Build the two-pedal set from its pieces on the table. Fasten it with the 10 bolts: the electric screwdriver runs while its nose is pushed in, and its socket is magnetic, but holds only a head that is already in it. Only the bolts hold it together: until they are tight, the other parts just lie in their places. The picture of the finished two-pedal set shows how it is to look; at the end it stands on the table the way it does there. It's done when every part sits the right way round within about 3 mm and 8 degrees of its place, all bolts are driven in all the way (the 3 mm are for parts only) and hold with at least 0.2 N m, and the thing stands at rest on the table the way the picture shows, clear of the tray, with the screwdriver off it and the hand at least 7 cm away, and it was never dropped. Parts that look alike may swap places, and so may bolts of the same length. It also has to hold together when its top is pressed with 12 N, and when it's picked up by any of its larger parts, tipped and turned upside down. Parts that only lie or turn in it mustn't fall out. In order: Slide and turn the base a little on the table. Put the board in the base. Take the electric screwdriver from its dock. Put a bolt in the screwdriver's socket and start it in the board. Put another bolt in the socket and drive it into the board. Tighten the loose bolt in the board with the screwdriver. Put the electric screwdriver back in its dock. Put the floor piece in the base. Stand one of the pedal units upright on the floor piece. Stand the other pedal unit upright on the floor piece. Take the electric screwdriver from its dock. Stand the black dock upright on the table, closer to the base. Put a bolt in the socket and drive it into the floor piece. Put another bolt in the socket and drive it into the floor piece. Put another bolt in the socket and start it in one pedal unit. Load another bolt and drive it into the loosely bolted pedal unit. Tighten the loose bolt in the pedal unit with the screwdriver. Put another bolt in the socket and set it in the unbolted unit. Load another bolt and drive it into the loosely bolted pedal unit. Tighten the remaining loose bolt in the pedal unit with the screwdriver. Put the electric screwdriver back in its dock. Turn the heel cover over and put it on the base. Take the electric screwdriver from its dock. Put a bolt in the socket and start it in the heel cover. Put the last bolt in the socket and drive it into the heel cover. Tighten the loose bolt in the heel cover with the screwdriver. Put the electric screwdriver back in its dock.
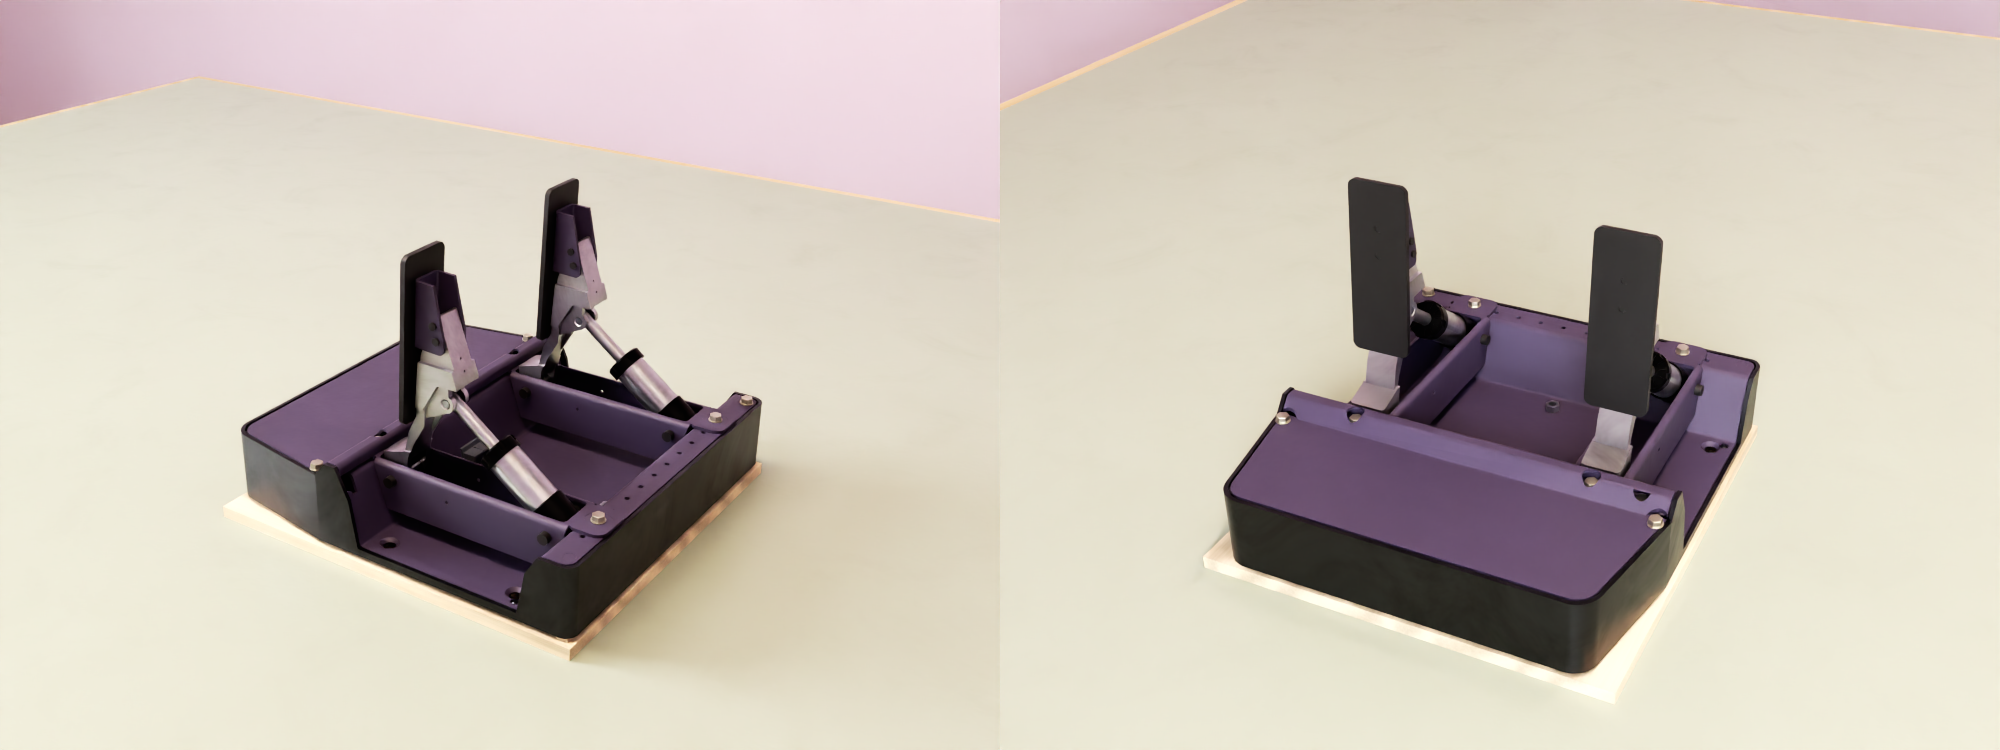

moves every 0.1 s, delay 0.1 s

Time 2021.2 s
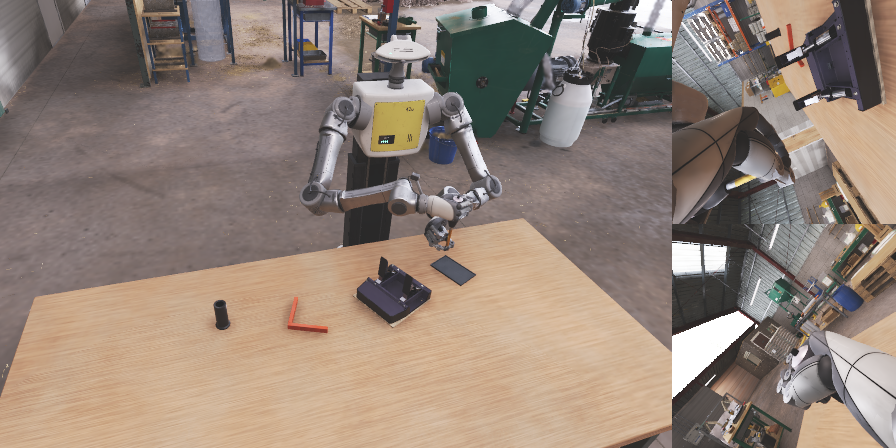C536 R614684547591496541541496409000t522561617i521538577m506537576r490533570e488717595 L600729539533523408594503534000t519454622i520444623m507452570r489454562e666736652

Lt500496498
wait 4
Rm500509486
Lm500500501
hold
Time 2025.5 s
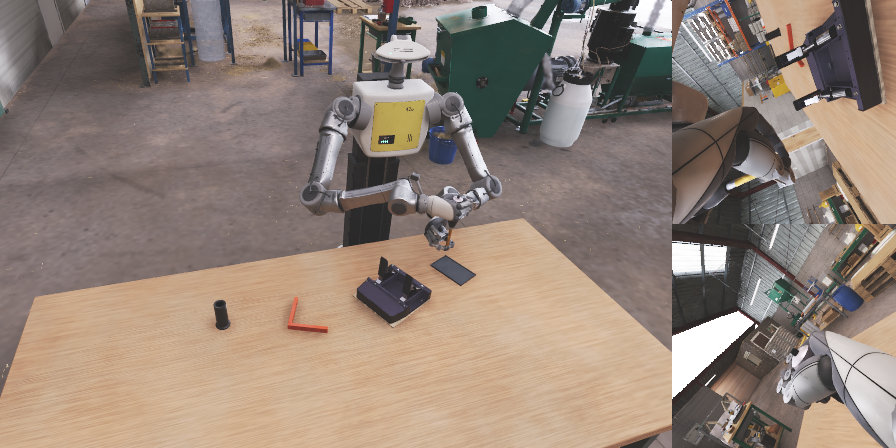C536 R614684547591496541541496409000t522561617i521538577m506537576r490533570e488717595 L600728539533523408594503534000t519455622i520444623m507452570r489454563e666736652

R499495501 L499498504
R495495497 L498497506
R489496491499501501500 L498497509
R481500483499503501500 L499497511501499501500
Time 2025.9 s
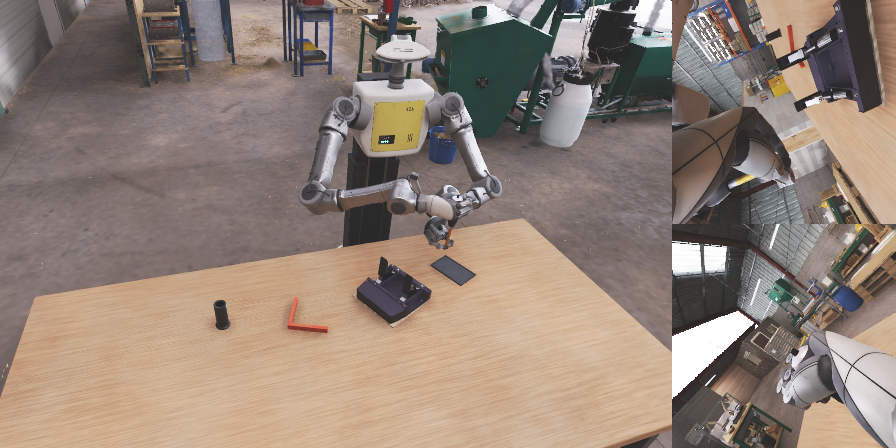C536 R613683545591496541540496409000t522561617i521538577m506537576r490533570e487716594 L599728541533523408594503534000t519455622i520444623m507452570r489454563e666736653

R474504475500504500500r499511490 L502497513502498502500
R469509469500504500500 L509495513504497505500
R466511465499504501500 L517493513506495508500
R466512463499505501500 L524492514508493510500
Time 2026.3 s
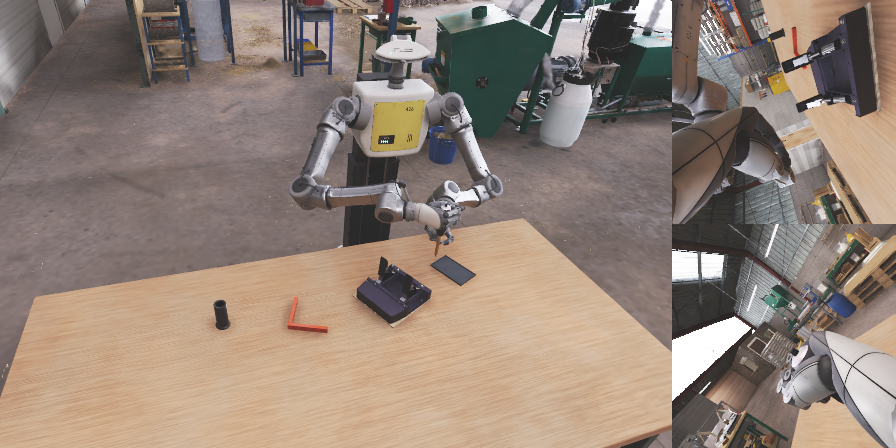C536 R599686532594496535535496406000t522561617i521538577m506537576r490533570e476708593 L603727546535531411592507539000t519455622i520444623m507452570r489454563e669736656

R467513463500505501500 L528492516509491512500
R470516467500504501500 L531492516510490512500
R473519471500504501500 L532492516510490513500
R479526478 L533492516510490513500
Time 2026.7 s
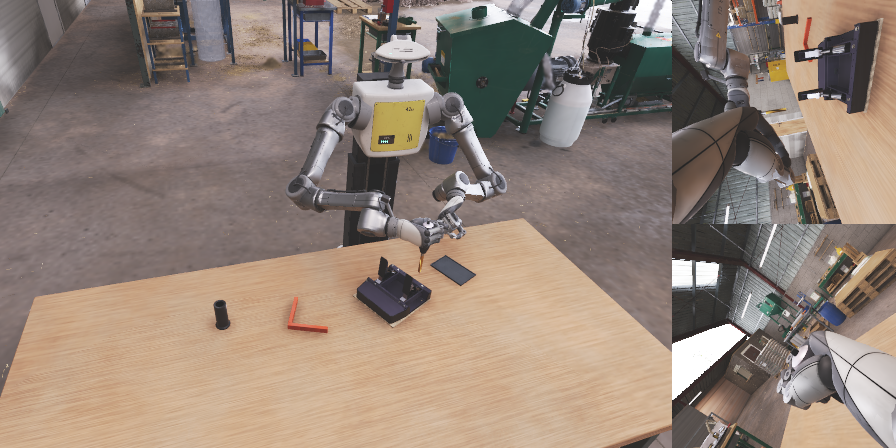C536 R587692519595496529529496404000t522561617i521538577m506537576r490533570e476711595 L614725551538547421585515550000t519455622i520444623m507452570r489454563e673735659

R486532486499502501500 L533492516511490512500
R492537494 L534492516511490512500
R496540500 L534492517510490512500
R499537502 L533493517510490512500
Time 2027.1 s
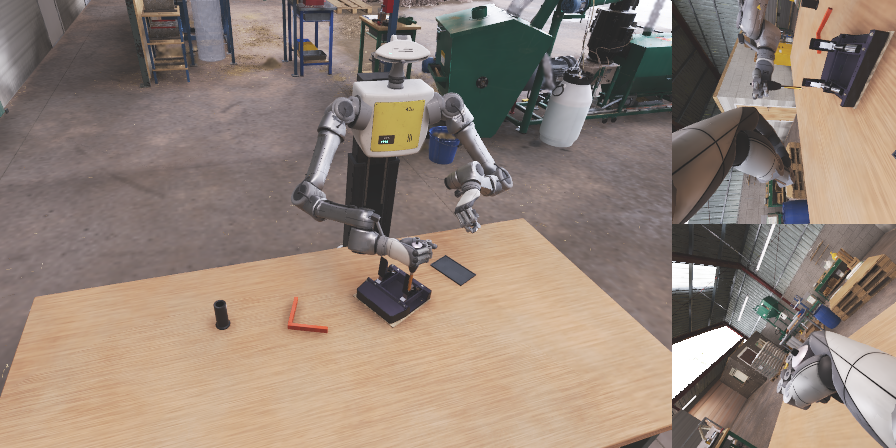C536 R581709513596496527527496404000t522561617i521538577m506537576r490533570e482722600 L630723559538568437573520566000t519455622i520444623m507452570r489454563e682732664

R500531502 L533493516510490512500
R500521502500500501500 L533494515511490512500
R500512502 L533494515511490512500
R500504501 L534494516510489512500
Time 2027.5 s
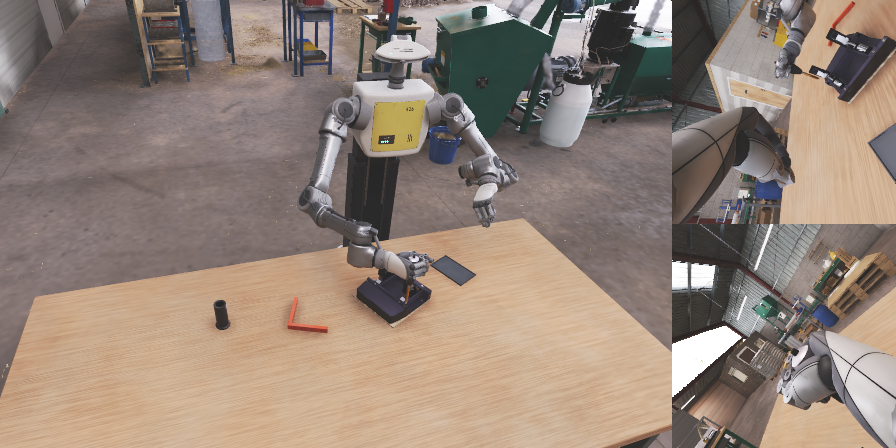C536 R581720513596496527527496404000t522561617i521538577m506537576r490533570e486727603 L643721564533581452561521577000t519455622i520444623m507452570r489454563e687729667

L534494516510489512500
L533494516510490512500
L533494515511490512500
Rr499511489 L534494515511489512500
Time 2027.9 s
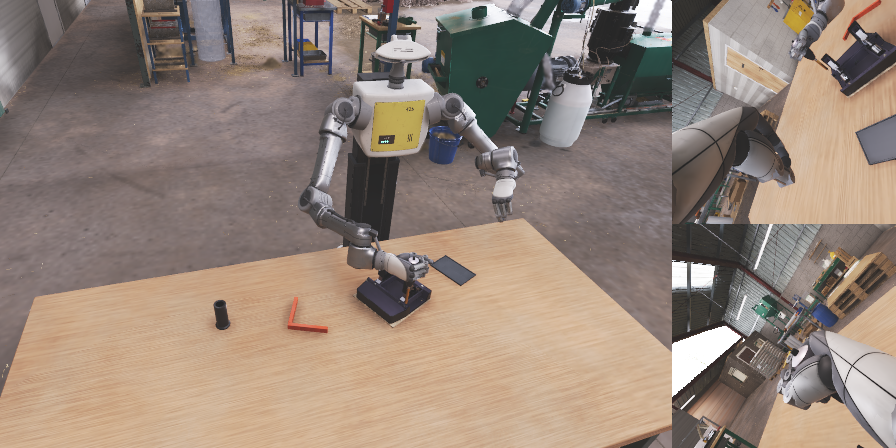C536 R581720513596496527527496404000t522561617i521538577m506537576r490533570e486727603 L657720571524592469545517588000t519455622i520444623m507452570r489454563e693724672

L534494514511489511500
L534494514510489511500
L533495515510490511500
L530495515510490510500
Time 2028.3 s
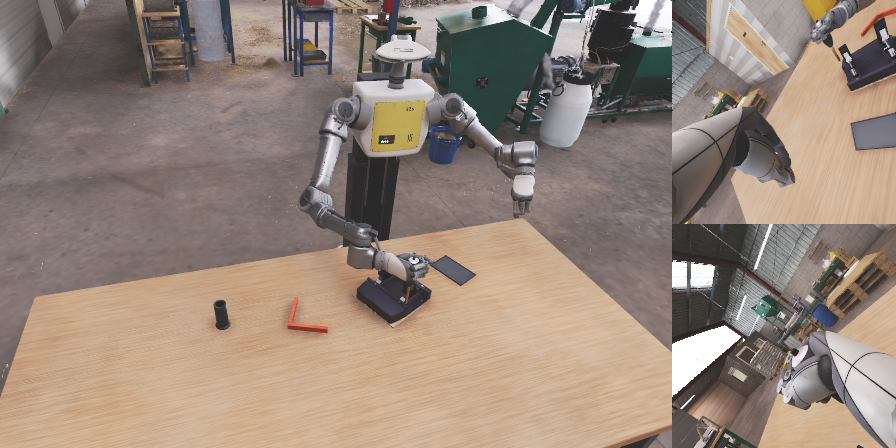C536 R581720513596496527527496404000t522561617i521538577m506537576r490533570e486727603 L673718577510599490527507596000t519455622i520444623m507452570r489454563e700717677

L525495513509491508500
L518496510506494506500
L511497507503496504500
L505498504502498501500
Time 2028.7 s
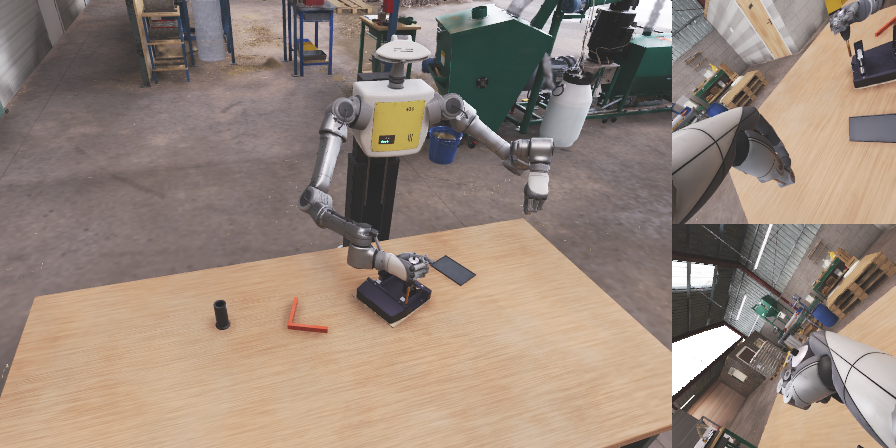C536 R581720513596496527527496404000t522561617i521538577m506537576r490533570e486727603 L681717581501600499518500598000t519455622i520444623m507452570r489454563e703714678

hold
hold
hold
hold
hold
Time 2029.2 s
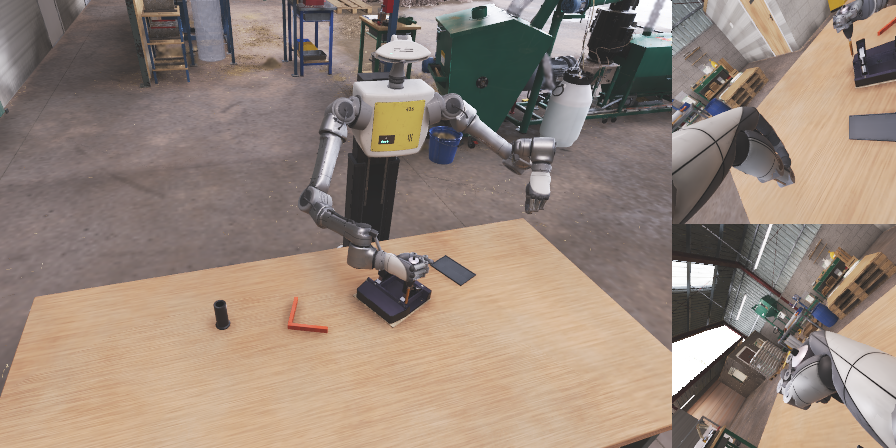C536 R581720513596496527527496404000t522561617i521538577m506537576r490533570e486727603 L682717582501600501517499599000t519455622i520444623m507452570r489454563e703714679

hold
hold
hold
Rr499511490
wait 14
R499499502
R499503502
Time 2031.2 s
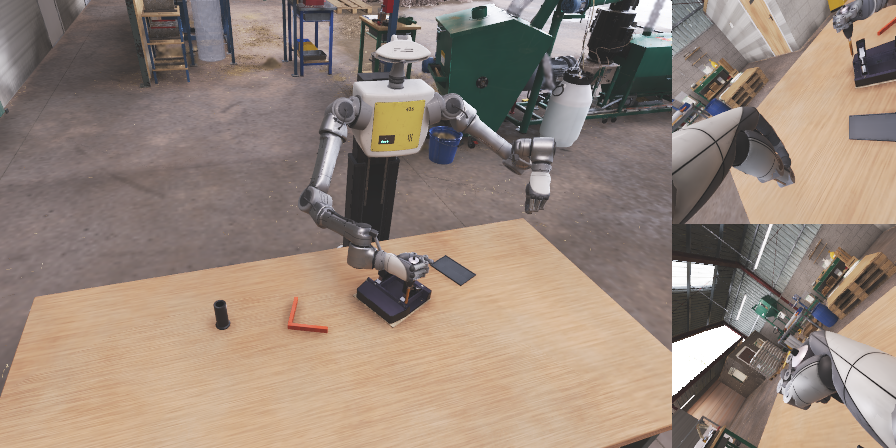C536 R581720513596496527527496404000t522561617i521538577m506537576r490533570e486727603 L682717582501600501517499599000t519455622i520444623m507452570r489454563e703714679

R500507502
R500509502
R500508503
R499506503
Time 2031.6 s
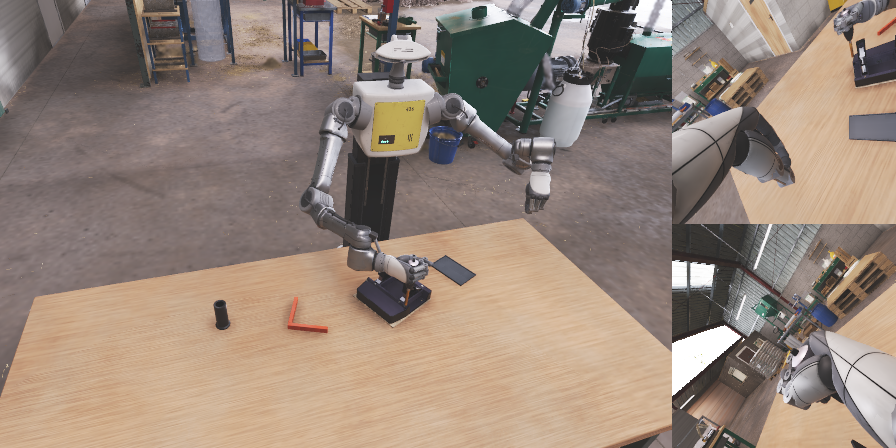C536 R581723514596496527527496404000t522561617i521538577m506537576r490533570e487729604 L682717582501600501517499599000t519455622i520444623m507452570r489454563e703714679

R498504502
R498502501
R499500501
hold
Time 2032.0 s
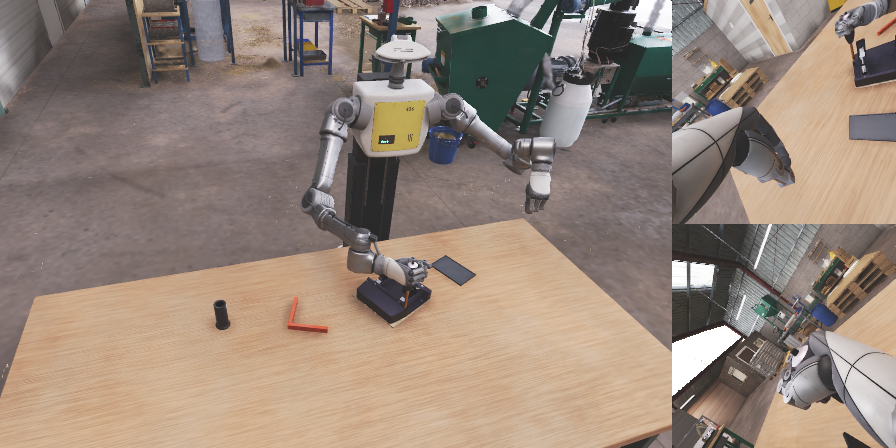C536 R581726514596496527527496404000t522561617i521538577m506537576r490533570e488730605 L682717582501600501517499599000t519455622i520444623m507452570r489454563e703714679

hold
hold
hold
hold
Ri502511483
Rr499511489
hold
hold
hold
hold
hold
Ri501511483
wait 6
Rr499511490
hold
hold
hold
hold
R499499502
hold
hold
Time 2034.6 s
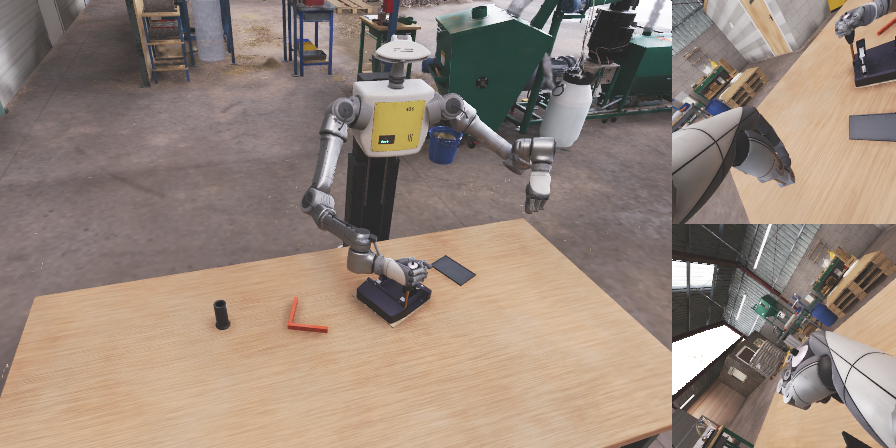C536 R581726514596496527527496404000t522561617i521538577m506537576r490533570e488730605 L682717582501600501517499599000t519455622i520444623m507452570r489454563e703714679

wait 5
R499499501
hold
R499500501
R499501501
hold
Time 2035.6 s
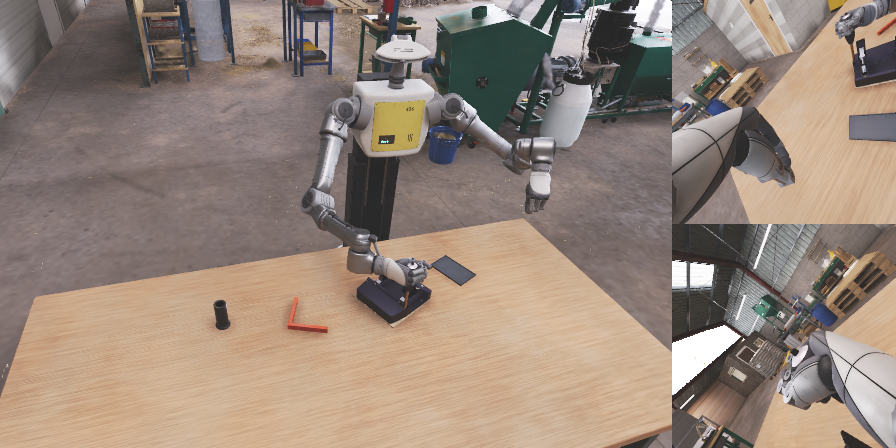C536 R581727514596496527527496404000t522561617i521538577m506537576r490533570e488730605 L682717582501600501517499599000t519455622i520444623m507452570r489454563e703714679

hold
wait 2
R499500501
hold
hold
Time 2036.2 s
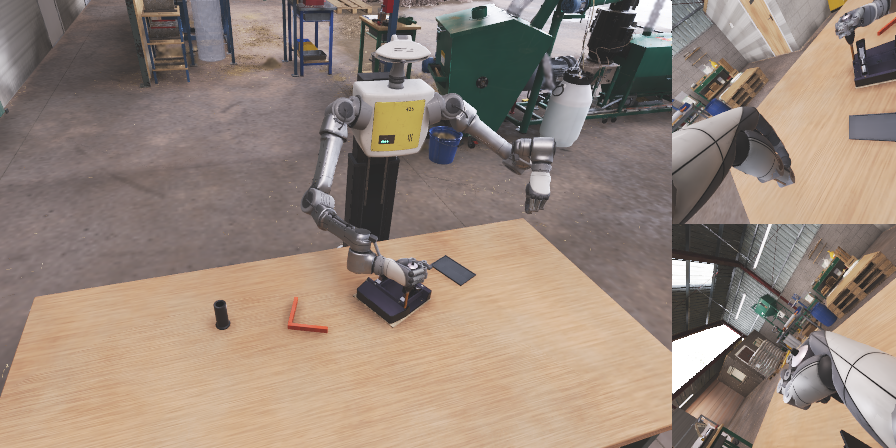C536 R581727514596497527527496404000t522561617i521538577m506537576r490533570e488730605 L682717582501600501517499599000t519455622i520444623m507452570r489454563e703714679

hold
hold
hold
Rm501509487
Rr499511489
hold
hold
hold
hold
Rm500509486
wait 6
Rm500509486
hold
R498498500
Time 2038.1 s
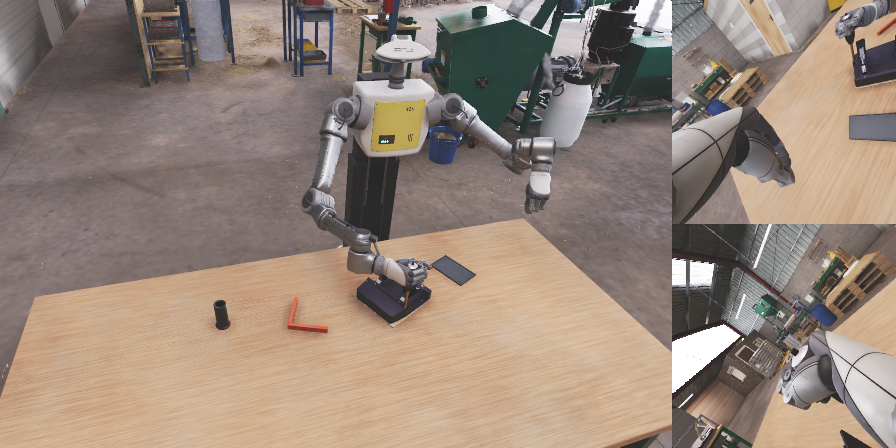C536 R581727514596497527527496404000t522561617i521538577m506537576r490533570e488730605 L682717582501600501517499599000t519455622i520444623m507452570r489454563e703714679

R498497500
R499496500
R499496501
Re500497497
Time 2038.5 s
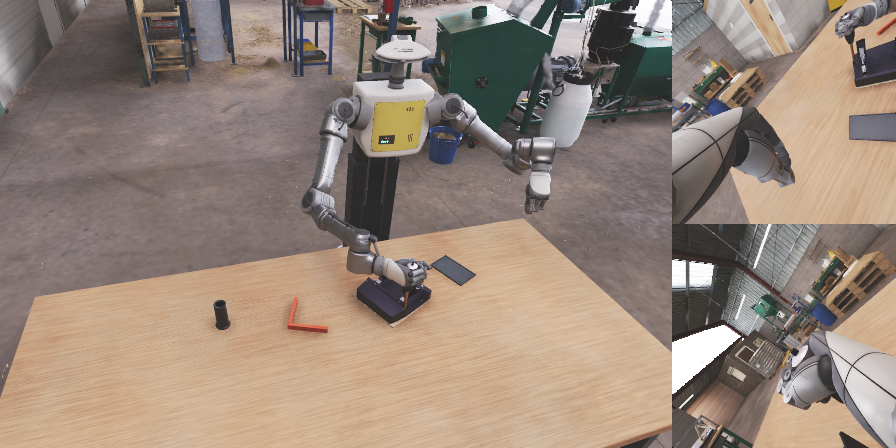C536 R581726514596496527527496404000t522561617i521538577m506537576r490533570e488730604 L682717582501600501517499599000t519455622i520444623m507452570r489454563e703714679

R499498502
R499499501
R499500501
R500501501
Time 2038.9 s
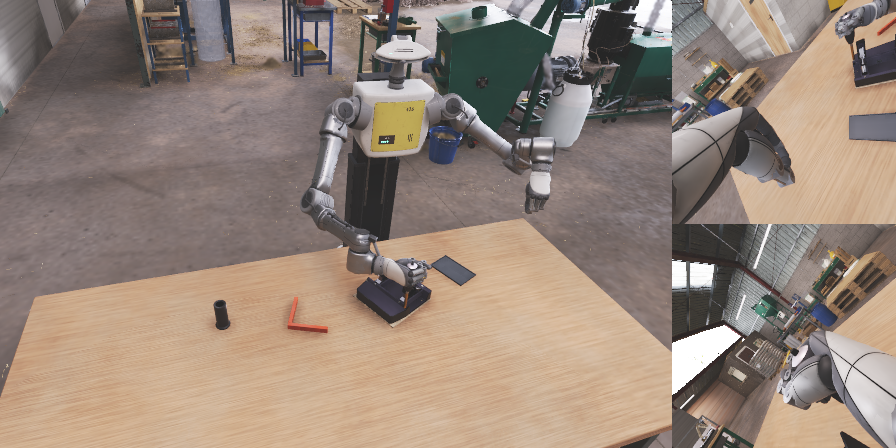C536 R581727514596496527527496404000t522561617i521538577m506537576r490533570e488730604 L682717582501600501517499599000t519455622i520444623m507452570r489454563e703714679

R500501501
hold
hold
hold
hold
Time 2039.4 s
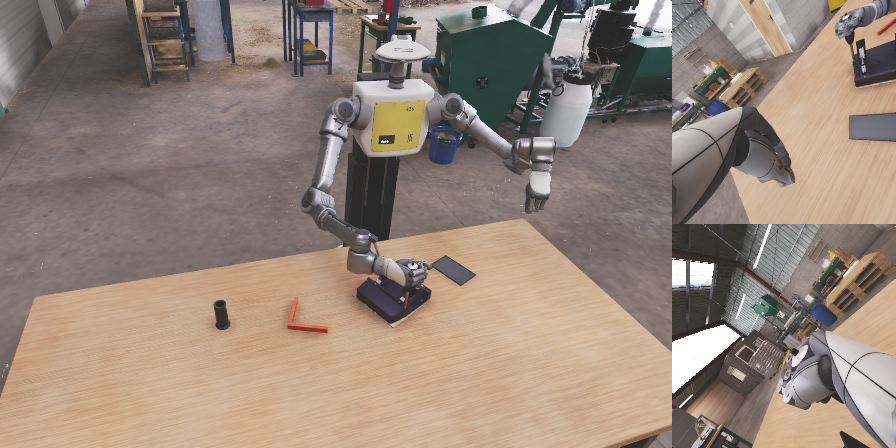C536 R581727514596497527527496404000t522561617i521538577m506537576r490533570e488729604 L682717582501600501517499599000t519455622i520444623m507452570r489454563e703714678

hold
hold
hold
hold
hold
hold
Rm499509486
hold
hold
Rm500509486
hold
hold
Rr499511490
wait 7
R498499501
R498497501
R498497501m501509486
hold
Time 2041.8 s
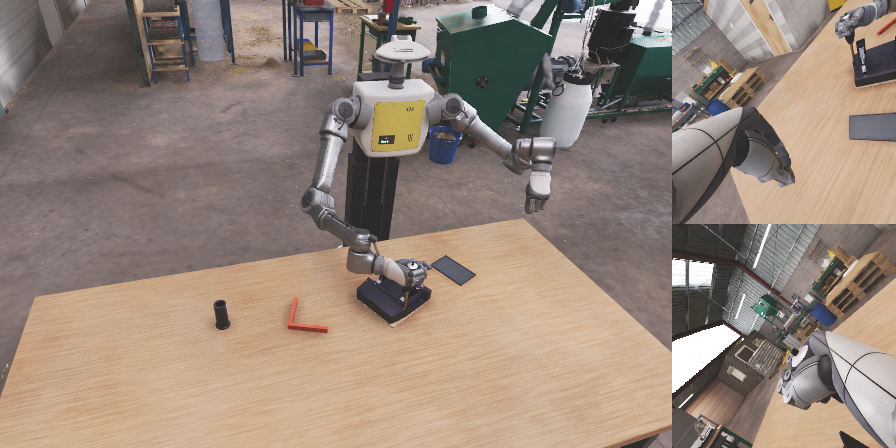C536 R581727514596497527527496404000t522561617i521538577m506537576r490533570e488729604 L682717582501600501517499599000t519455622i520444623m507452570r489454563e703714678

Rr500511490
hold
Rm500509486
R499499501
R499500501
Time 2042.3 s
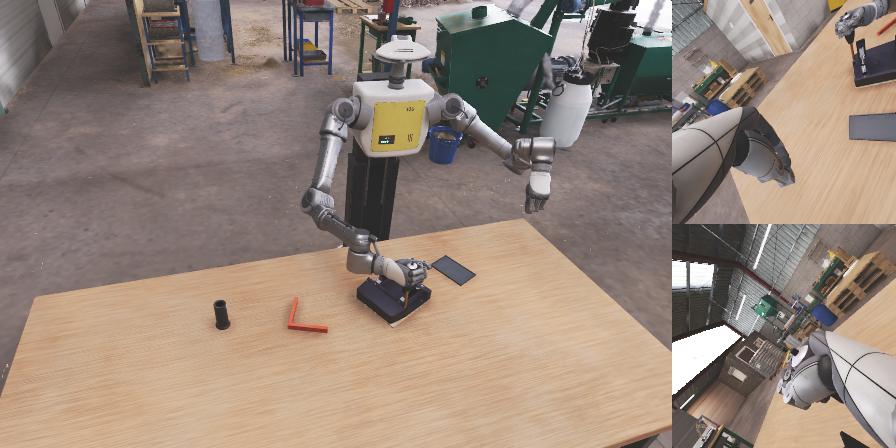C536 R581726514596496527527496404000t522561617i521538577m506537576r491533570e488730604 L682717582501600501517499599000t519455622i520444623m507452570r489454563e703714679

R499500502
R500500502
Rr499511489
hold
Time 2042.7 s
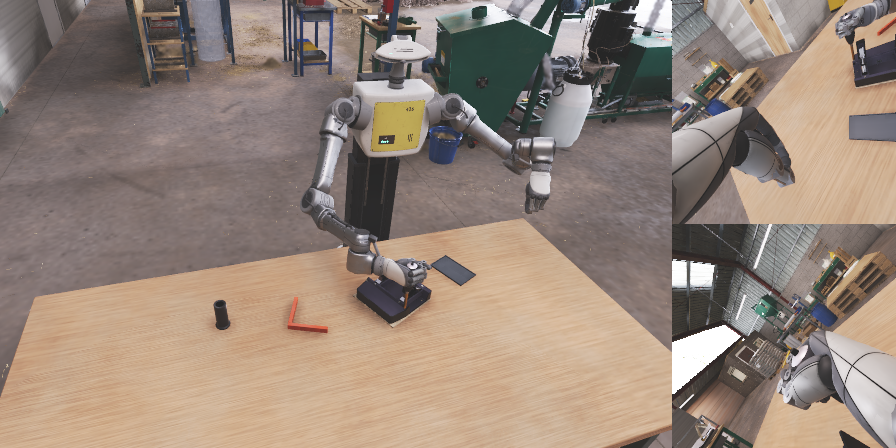C536 R581727514596497527527496404000t522561617i521538577m506537576r491533570e488730604 L682717582501600501517499599000t519455622i520444623m507452570r489454563e703714678

hold
hold
hold
hold
hold
Rr498511490
hold
hold
hold
hold
Rr499511489
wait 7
Rm499509485
Rr500511489
R498499501
R498497500
hold
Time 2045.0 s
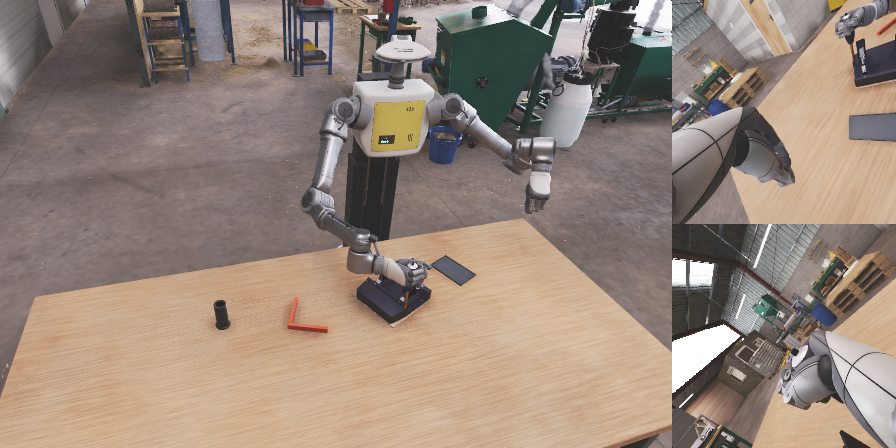C536 R581727514596497527527496404000t522561617i521538577m505537576r491533570e488729604 L682717582501600501517499599000t519455622i520444623m507452570r489454563e703714678

Rm500509486
hold
R499497502500500500500
Rr499511490
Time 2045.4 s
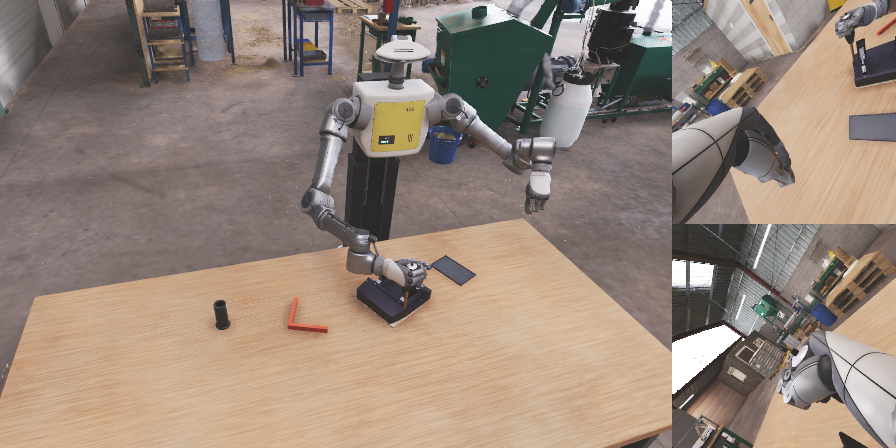C536 R581727514596496527527496404000t522561617i521538577m506537576r491533570e488729604 L682717582501600501517499599000t519455622i520444623m507452570r489454563e703714678

R499499501
R499500501
R499500501
R499500501m501509486
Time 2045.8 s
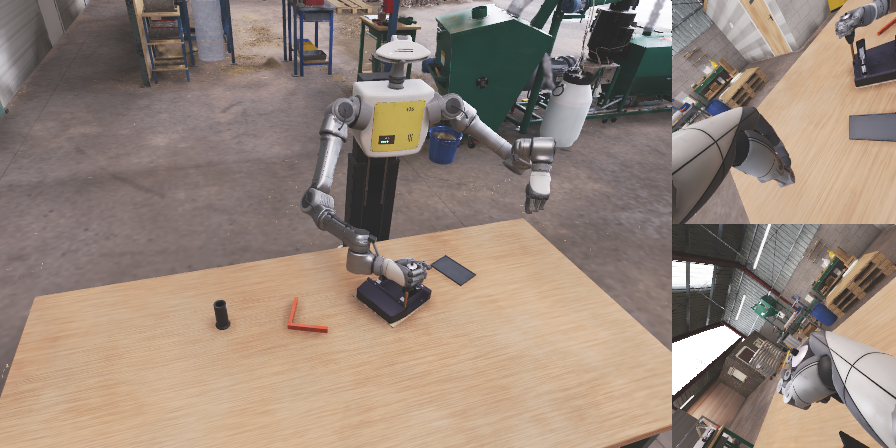C536 R581727514596496527527496404000t522561617i521538577m506537576r490533570e488730604 L682717582501600501517499599000t519455622i520444623m507452570r489454563e703714679

hold
hold
R499500501
hold
Rm500509486
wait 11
Rr498511489
hold
hold
hold
hold
Rm499509486
Rr499511490
R499499500
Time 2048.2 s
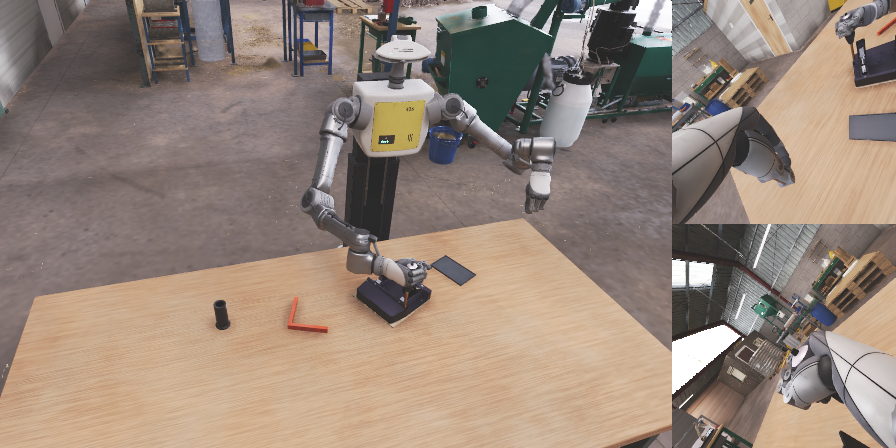C536 R581727514596497527527497404000t522561617i521538577m506537576r490533570e488729604 L682717582501600501517499599000t519455622i520444623m507452570r489454563e703714678

R499498500m500509486
R499497501
hold
R499497501r500511489
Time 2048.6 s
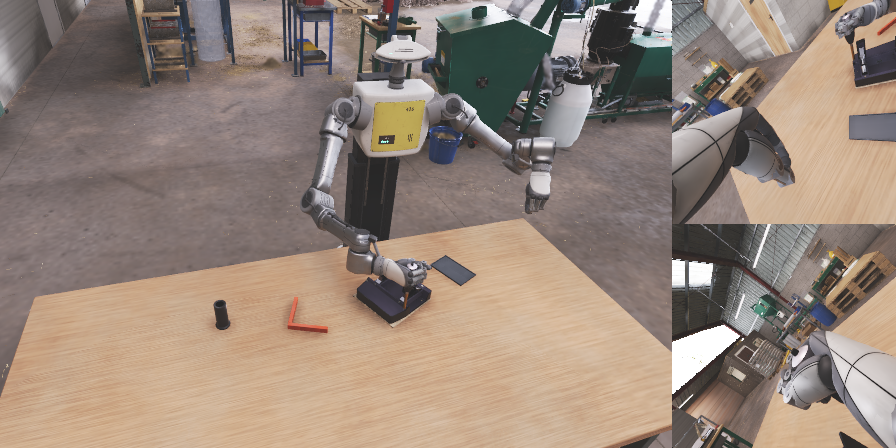C536 R581727514596497527527497404000t522561617i521538577m506537576r490533570e488729604 L682717582501600501517499599000t519455622i520444623m507452570r489454563e703714678

hold
R499498501
R499499501
R499500501
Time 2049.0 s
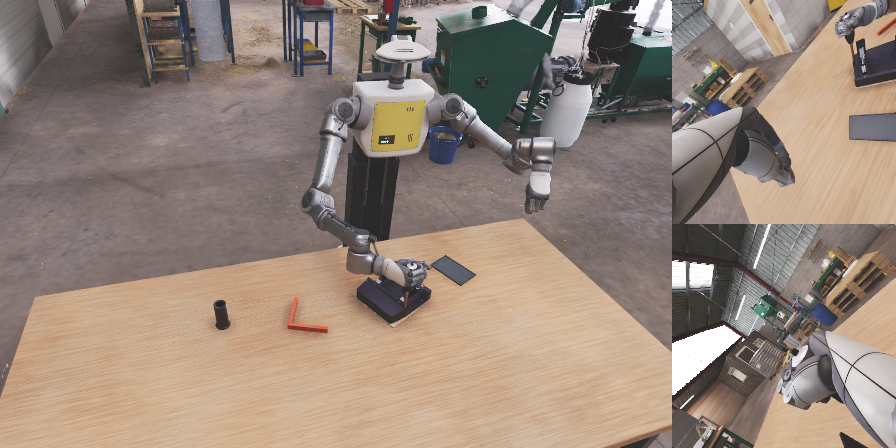C536 R581726513596496527527497404000t522561617i521538577m506537576r490533570e488729604 L682717582501600501517499599000t519455622i520444623m507452570r489454563e703714679

Rm501509486r499511490
R499500502
R499500501
hold
hold
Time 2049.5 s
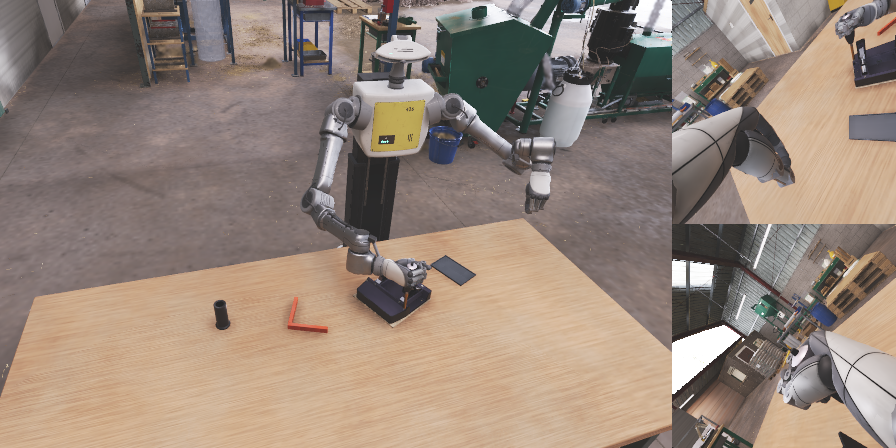C536 R581727514596497527527496404000t522561617i521538577m506537576r490533570e488729604 L682717582501600501517499599000t519455622i520444623m507452570r489454563e703714678

R499500501
hold
Rm500509486
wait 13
Rm499509487
hold
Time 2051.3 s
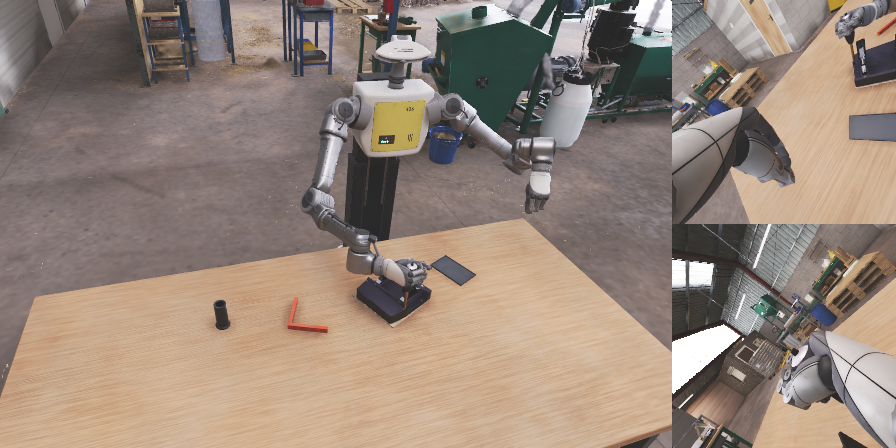C536 R581727514596497527527496404000t522561617i521538577m506537576r490533570e488729604 L682717582501600501517499599000t519455622i520444623m507452570r489454563e703714678

hold
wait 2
R499499501
R499497501m500509486
R500497501i501511483
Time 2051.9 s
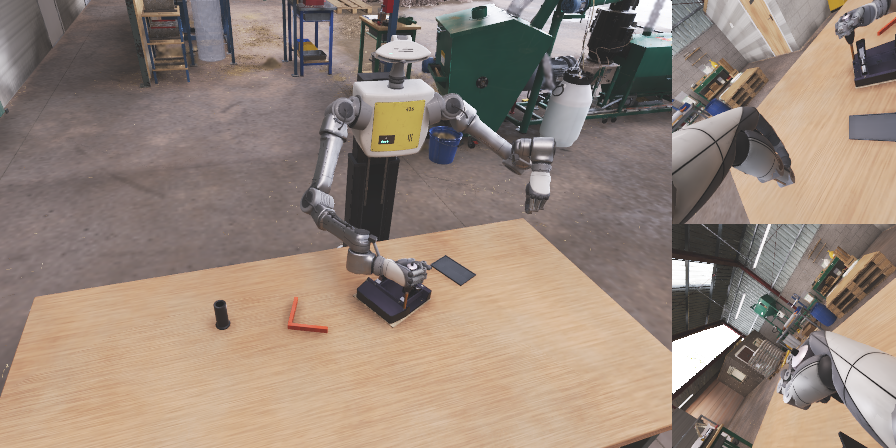C536 R581727514596497527527497404000t522561617i521538577m505537576r490533570e488729604 L682717582501600501517499599000t519455622i520444623m507452570r489454563e703714678

R500496501
hold
hold
hold
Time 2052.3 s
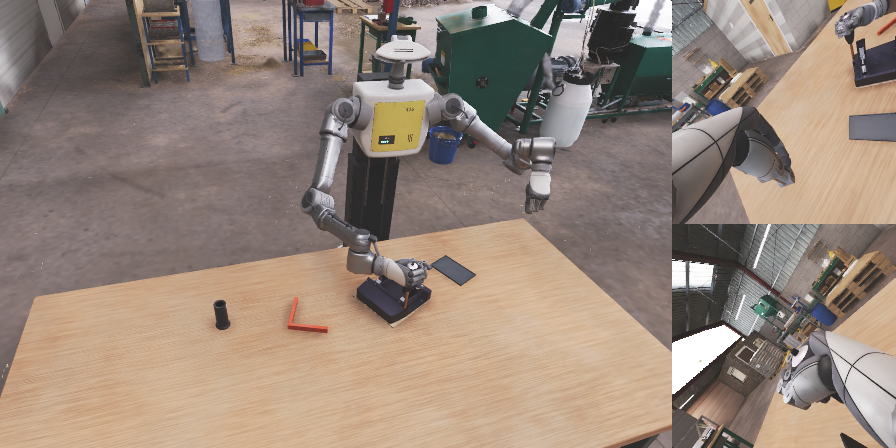C536 R581726513596496527527497404000t522561617i521538577m506537576r490533570e488729604 L682717582501600501517499599000t519455622i520444623m507452570r489454563e703714679

R499499501m501509486
hold
R499500501
R500500501
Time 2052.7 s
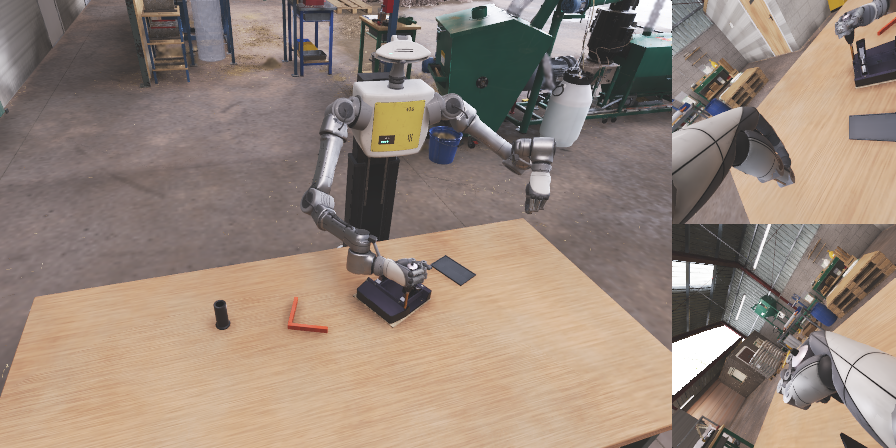C536 R581726513596496527527497404000t522561617i521538577m506537576r490533570e488729604 L682717582501600501517499599000t519455622i520444623m507452570r489454563e703714679

R500500501
hold
hold
Rm500509486
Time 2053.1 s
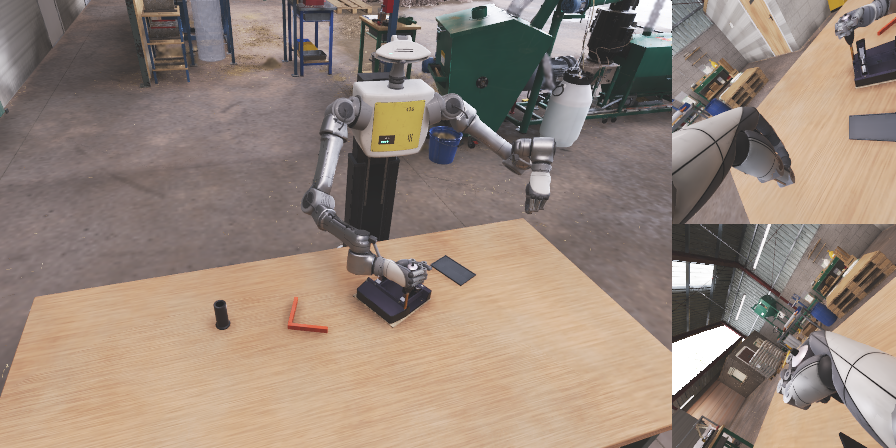C536 R581727513596496527527497404000t522561617i521538577m506537576r490533570e489730604 L682717582501600501517499599000t519455622i520444623m507452570r489454563e703714679

hold
hold
hold
hold
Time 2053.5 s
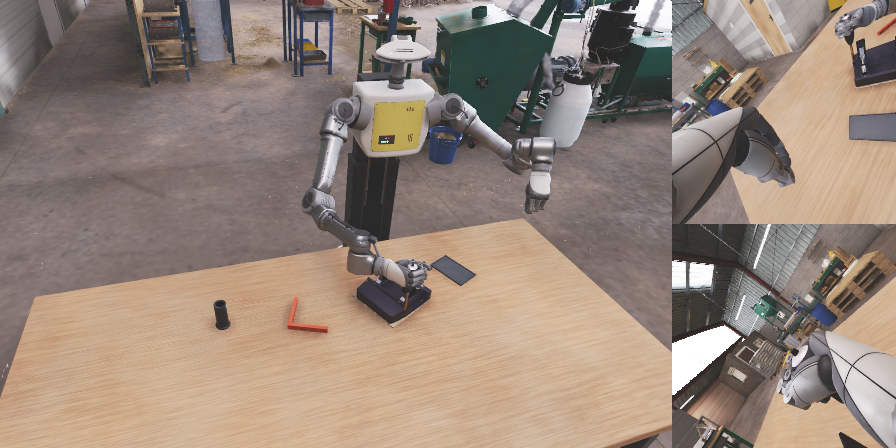C536 R581727513596496527527497404000t522561617i521538577m506537576r490533570e489730604 L682717582501600501517499599000t519455622i520444623m507452570r489454563e703714679

R499498502r498511489
hold
R499499503
R499499503r499511489
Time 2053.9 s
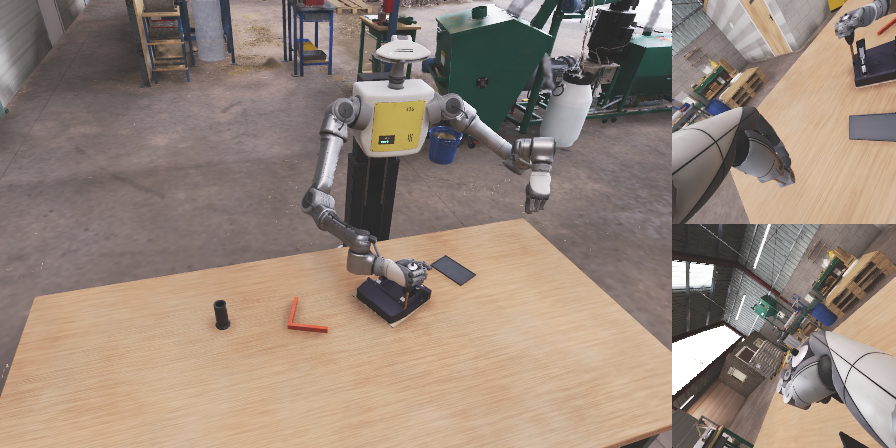C536 R581727514596496527527497404000t522561617i521538577m506537576r490533570e489730604 L682717582501600501517499599000t519455622i520444623m507452570r489454563e703714679

R499499503
R500499502
hold
hold
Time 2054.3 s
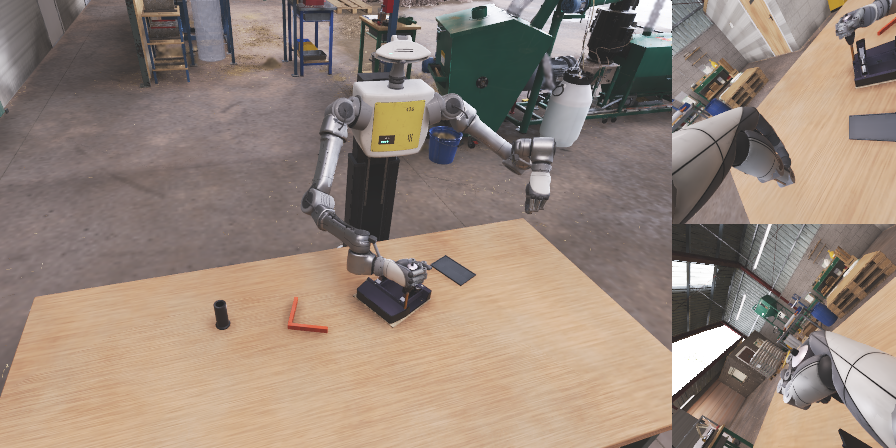C536 R581727514596496527527496404000t522561617i521538577m506537576r490533570e488730605 L682717582501600501517499599000t519455622i520444623m507452570r489454563e703714679

hold
Rr500511489
hold
Ri502511483
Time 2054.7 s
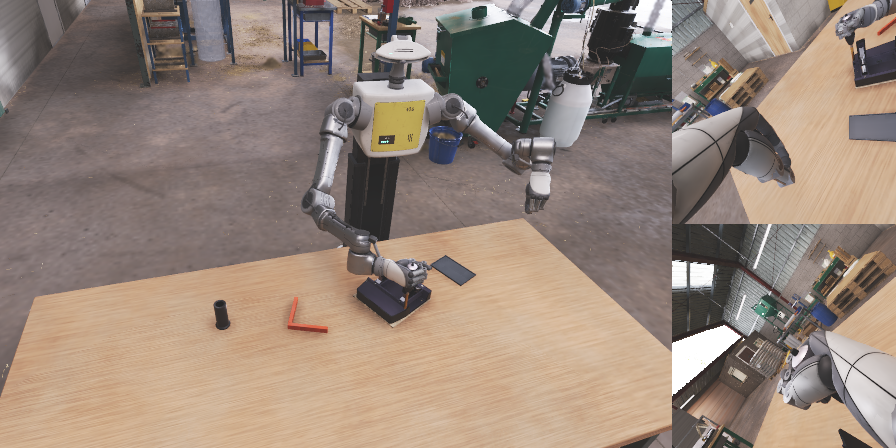C536 R581727514596496527527496404000t522561617i521538577m506537576r490533570e489730605 L682717582501600501517499599000t519455622i520444623m507452570r489454563e703714679

hold
hold
hold
hold
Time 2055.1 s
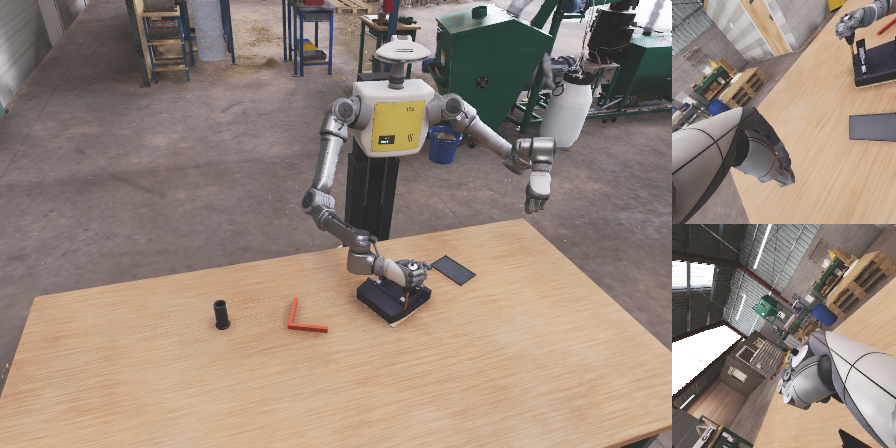C536 R581727514596496527527496404000t522561617i521538577m506537576r490533570e489730605 L682717582501600501517499599000t519455622i520444623m507452570r489454563e703714679

hold
hold
hold
hold
